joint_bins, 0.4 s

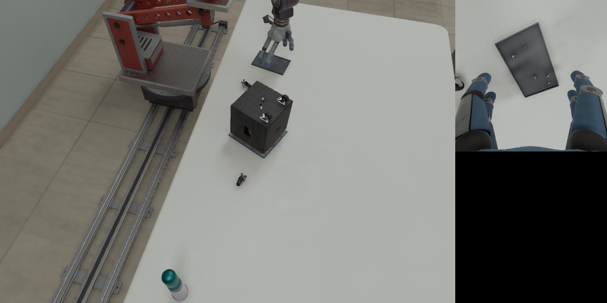R joints 44 35 110 1 35 -102, 676 -365 64, 0 0 -100, 53 85 0, 126, tips 19 -74 147, 18 74 147, -18 74 147, -18 -74 147. Torso joints 355. Base. Camera 778 -1470 1001, -15 52 -84, 96 27 0

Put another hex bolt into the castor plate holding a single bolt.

129 130 125 143 133 192 217 128 139 127 128 117 127 128 117 127 128 139 127 128 128 128 128
